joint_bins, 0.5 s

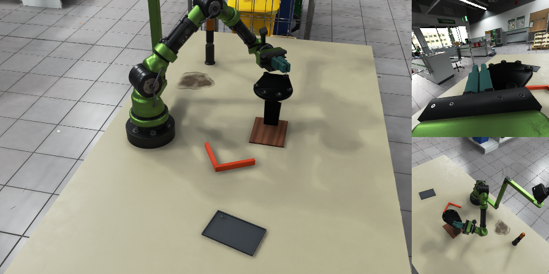R joints -44 44 6 94 -136 135 -92, 430 164 228, 55 -83 10, -83 -55 0, 6. Camera 465 -1109 898, -19 77 -61, 97 23 -1

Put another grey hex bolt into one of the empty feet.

128 130 128 127 128 128 130 15
